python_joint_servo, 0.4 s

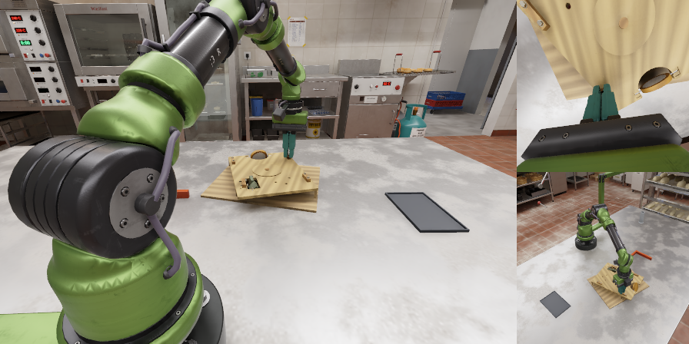R joints 25 52 0 63 -21 76 -29, 503 -233 58, 0 0 -100, 29 96 0, 6. Camera -174 -122 314, 90 -2 -43, -3 -100 -1
arm.servo_j([0.429, 0.910, -0.008, 1.104, -0.367, 1.324, -0.511])
arm.gripper.move(0.006)

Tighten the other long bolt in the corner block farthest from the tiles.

arm.servo_j([0.346, 0.916, -0.150, 1.103, -0.249, 1.331, 0.077])
arm.gripper.move(0.004)
